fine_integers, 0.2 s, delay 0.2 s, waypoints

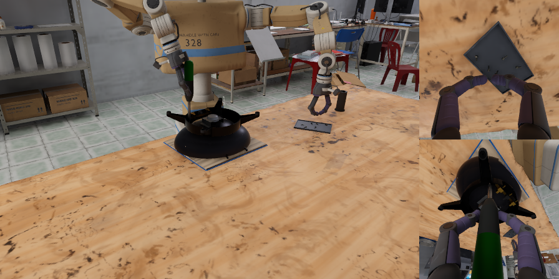R 437 -168 208, 17 32 -93, -90 43 -2, 26, tips 0 -21 145, 0 21 146. L 447 395 47, 0 0 -100, 20 -98 0, 6, tips 0 12 130, 0 -11 131. Base. Camera 1518 -424 542, -86 26 -43, 30 96 0
43729,-16753,20782,-15106,23721,2556,2579,0,-2138,14550,0,2101,14565,44736,39527,4719,-31217,-3164,9,600,0,1175,13018,0,-1085,13076,0,0,0

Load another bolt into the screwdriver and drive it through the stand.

43673,-16803,20628,-15111,23739,2558,1136,0,536,13351,0,-1707,12469,44709,39534,4772,-31218,-3163,7,478,0,1099,13012,0,-1088,13069,21,-48,-9
